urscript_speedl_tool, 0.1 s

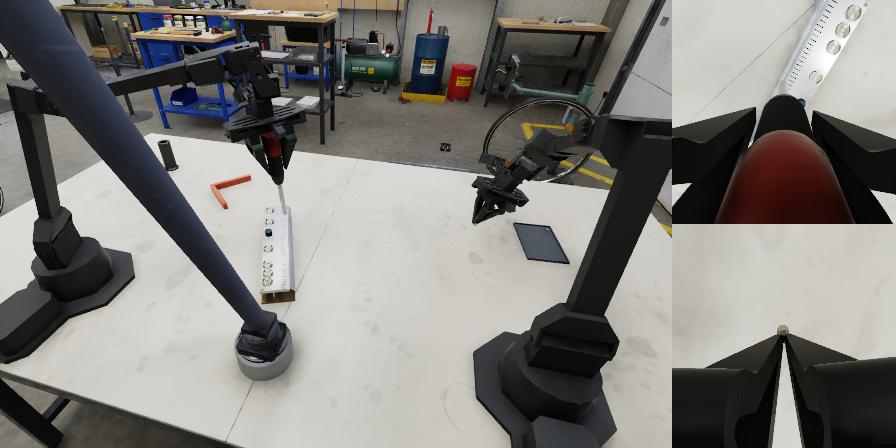R 355 505 689, -41 91 7, -90 -38 -22, 2. L -120 324 621, 8 100 1, -85 8 -52, 35. Camera 571, 0 60 80, 100 -1 0

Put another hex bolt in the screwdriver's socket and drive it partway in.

speedl(in_tool([0.010, 0.211, 0.071, -0.45, -0.01, 0.78]), a=5) # right
rq_move(255) # right
speedl(in_tool([0.000, 0.000, 0.000, 0.00, 0.00, 0.00]), a=5) # left
rq_move(164) # left
